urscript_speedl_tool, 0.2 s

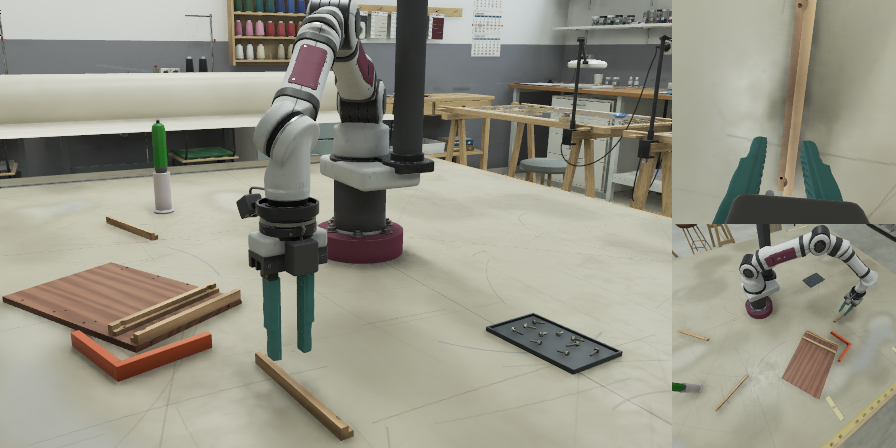R -53 331 685, 0 100 -1, -84 0 -54, 28. Camera 379, 0 26 97, 100 0 0

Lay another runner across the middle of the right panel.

speedl(in_tool([0.010, 0.018, 0.032, 0.00, 0.00, 0.00]), a=5)
rq_move(165)
